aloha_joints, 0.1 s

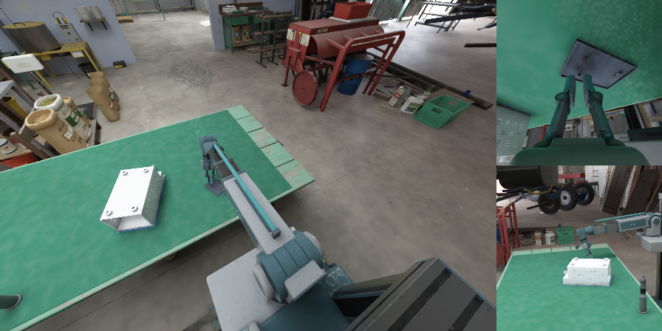R joints -2 85 80 79 13 -101 39, 601 66 43, -29 22 -93, -60 -80 0, 11. Torso joints 580. Base. Head -28 50. Camera 23 133 806, 57 -31 -76, -47 -88 0
[-0.028, 1.482, 0.080, 0.079, 0.232, -1.767, 0.681, 0.12, 0.580, 0.000, 0.000, 0.000, -0.493, 0.865]

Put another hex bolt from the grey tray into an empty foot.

[-0.034, 1.478, 0.077, 0.077, 0.234, -1.761, 0.686, 0.12, 0.580, 0.000, 0.000, 0.000, -0.493, 0.865]
